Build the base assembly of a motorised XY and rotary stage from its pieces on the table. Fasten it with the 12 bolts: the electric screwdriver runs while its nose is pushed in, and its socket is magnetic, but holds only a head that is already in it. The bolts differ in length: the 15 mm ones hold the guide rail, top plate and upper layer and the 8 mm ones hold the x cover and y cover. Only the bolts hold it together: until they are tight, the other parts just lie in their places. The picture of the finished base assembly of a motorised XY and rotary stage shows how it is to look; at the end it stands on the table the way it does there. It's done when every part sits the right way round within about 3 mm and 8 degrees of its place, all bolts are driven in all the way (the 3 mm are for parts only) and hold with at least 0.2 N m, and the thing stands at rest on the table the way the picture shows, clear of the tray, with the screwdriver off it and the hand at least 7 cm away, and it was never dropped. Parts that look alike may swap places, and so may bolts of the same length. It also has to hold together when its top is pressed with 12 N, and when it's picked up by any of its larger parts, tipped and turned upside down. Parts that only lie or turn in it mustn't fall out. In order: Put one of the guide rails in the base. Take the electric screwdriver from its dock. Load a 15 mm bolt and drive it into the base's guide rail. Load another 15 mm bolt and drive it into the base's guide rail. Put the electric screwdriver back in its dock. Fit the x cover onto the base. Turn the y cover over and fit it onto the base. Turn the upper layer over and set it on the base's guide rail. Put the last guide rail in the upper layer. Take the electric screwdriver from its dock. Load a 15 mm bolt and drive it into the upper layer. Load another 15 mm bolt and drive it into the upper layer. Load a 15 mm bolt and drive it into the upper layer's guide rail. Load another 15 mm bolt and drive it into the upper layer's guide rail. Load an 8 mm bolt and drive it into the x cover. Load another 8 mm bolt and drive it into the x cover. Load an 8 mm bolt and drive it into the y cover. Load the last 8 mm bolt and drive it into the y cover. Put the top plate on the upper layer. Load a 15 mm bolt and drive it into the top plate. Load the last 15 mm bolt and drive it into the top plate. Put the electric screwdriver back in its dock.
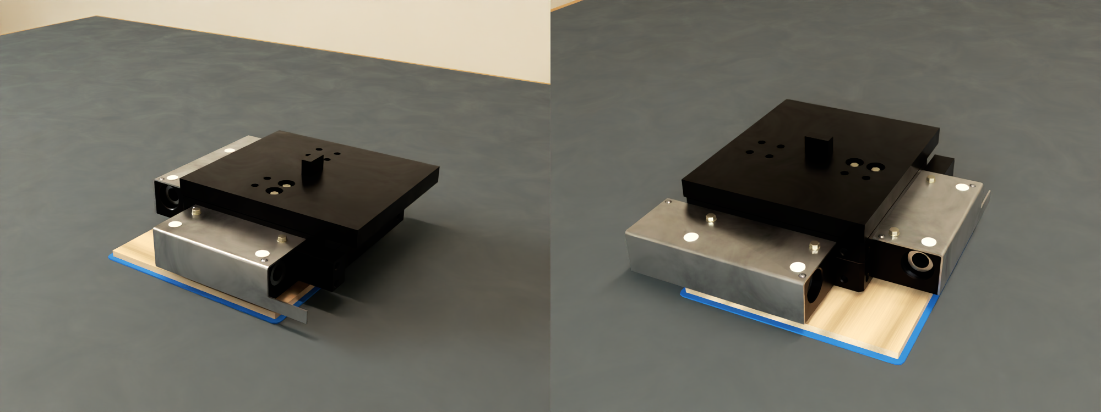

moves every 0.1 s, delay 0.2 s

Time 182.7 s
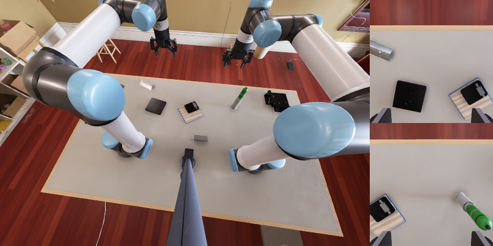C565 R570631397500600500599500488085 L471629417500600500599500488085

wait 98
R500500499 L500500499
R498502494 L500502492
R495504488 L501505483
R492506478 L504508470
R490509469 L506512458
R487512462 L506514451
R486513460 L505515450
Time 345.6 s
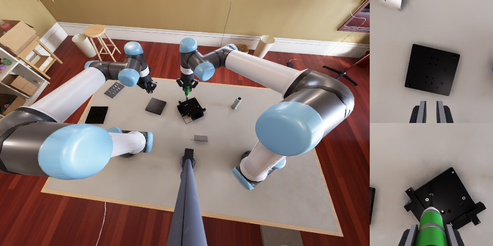C565 R504662381500600501599500488031 L443665381500600500599500488012

R500505500
R500505500
R500505500
R500506500
R500505500
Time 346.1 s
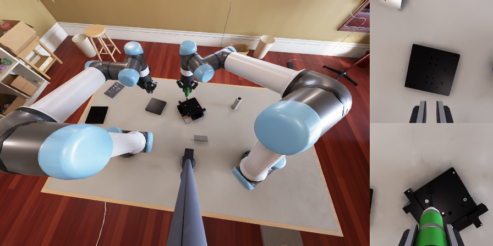C565 R504664382501600501599499488031 L443665381500600500599500488012

hold
R500504500
hold
R500505500
hold
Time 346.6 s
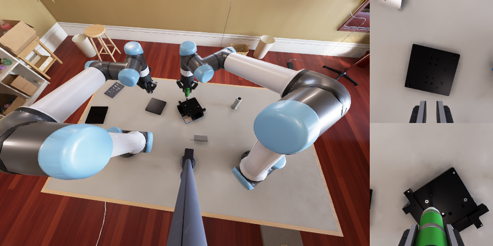C565 R504665382501600501599499488031 L443665381500600500599500488012

hold
hold
R500505500
hold
hold
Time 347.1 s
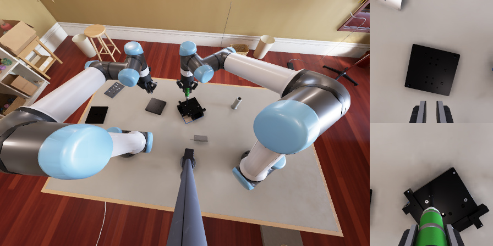C565 R504665382501600501599499488031 L443665381500600500599500488012

hold
hold
hold
hold
hold
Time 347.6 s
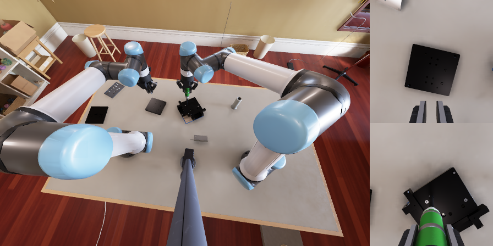C565 R504665382501600501599499488031 L443665381500600500599500488012

R500505500
hold
R500505500
hold
R500505500
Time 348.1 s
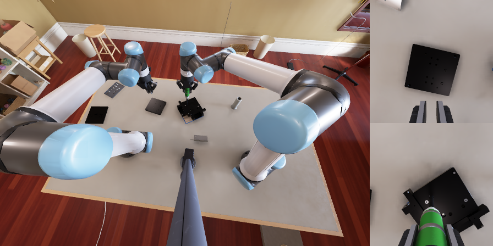C565 R504666382501600501599499488031 L443665381500600500599500488012

hold
hold
R500505500
hold
hold
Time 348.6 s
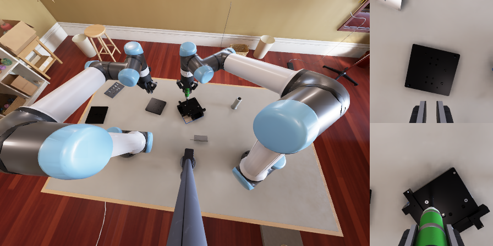C565 R504666382501600501599499488031 L443665381500600500599500488012

R500505500
hold
R500505500
hold
hold
